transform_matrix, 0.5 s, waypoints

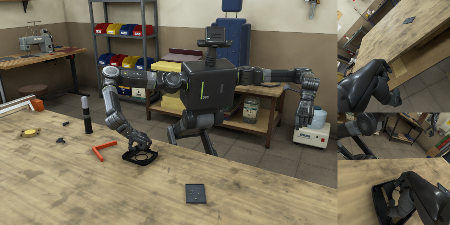R 270 -453 27, -14 1 -99, 8 100 0, 25, tips 16 20 106, 16 74 108, 6 45 63, -10 43 56, -21 42 51. L 471 284 133, 0 0 -100, -71 71 0, 31, tips 16 -15 108, 16 -79 108, 6 -44 74, -10 -40 66, -21 -39 59. Base. Camera 1474 -632 734, -89 24 -39, 27 96 -2
right matrix: -0.987 0.083 -0.139 0.270 0.083 0.997 0.009 -0.453 0.139 -0.003 -0.990 0.027; gripper: 0.025; thumb: 0.016 0.020 0.106; index: 0.016 0.074 0.108; middle: 0.006 0.045 0.063; ring: -0.010 0.043 0.056; little: -0.021 0.042 0.051
left matrix: -0.706 -0.708 0.001 0.471 -0.708 0.706 0.000 0.284 -0.001 -0.001 -1.000 0.133; gripper: 0.031; thumb: 0.016 -0.015 0.108; index: 0.016 -0.079 0.108; middle: 0.006 -0.044 0.074; ring: -0.010 -0.040 0.066; little: -0.021 -0.039 0.059
base: 0.000 0.000 0.000

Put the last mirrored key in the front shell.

right matrix: -0.988 0.083 -0.133 0.269 0.083 0.997 0.009 -0.453 0.133 -0.002 -0.991 0.035; gripper: 0.009; thumb: 0.016 0.025 0.105; index: 0.017 0.069 0.106; ring: -0.011 0.043 0.056
left gripper: 0.032; index: 0.015 -0.079 0.108; ring: -0.010 -0.040 0.065; little: -0.021 -0.039 0.060
